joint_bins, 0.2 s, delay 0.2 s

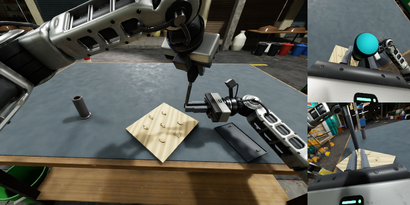R joints 33 39 -27 92 -52 70 -72, 460 -104 110, 0 100 -6, 100 0 0, 12. L joints 101 11 -73 100 -112 81 -125, 465 -99 250, 58 -41 -71, -57 -82 0, 35. Torso joints 253. Base. Camera 127 4 380, 79 4 -61, 5 -100 0

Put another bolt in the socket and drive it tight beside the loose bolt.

128 132 131 127 131 132 128 29 126 127 132 128 127 131 127 0 127 128 128 128
